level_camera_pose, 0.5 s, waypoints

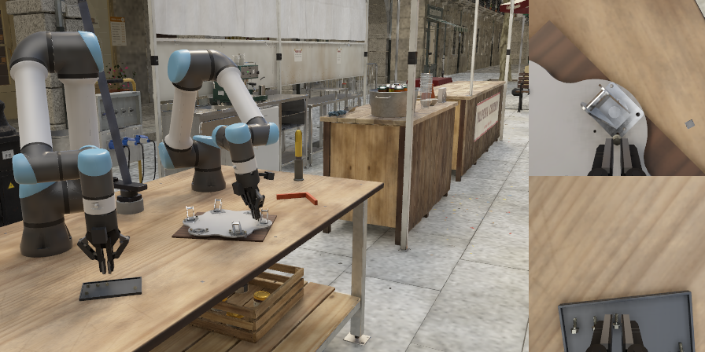R -412 518 1272, -1 100 10, 99 0 12, 8. L -38 510 1684, 18 98 13, 56 0 -83, 6. Camera 576, 0 23 97, 100 2 0
R397630568499600510599500512008 L490627671518598513556500417006

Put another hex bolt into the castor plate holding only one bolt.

R397630568498600508599500513009 L490627671518598513556500417000
